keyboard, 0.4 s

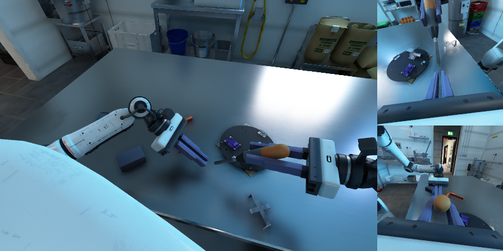R 165 381 254, -87 27 42, 45 7 89, 34. L 46 500 303, 73 61 -30, -38 0 -92, 9. Base. Head 33 48. Camera 1318, 0 74 68, 100 0 0

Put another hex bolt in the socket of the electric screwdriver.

R> d34 r20 w48 k8 e7 l9 x34 L> a28 r14 w22 k9 q11 j6
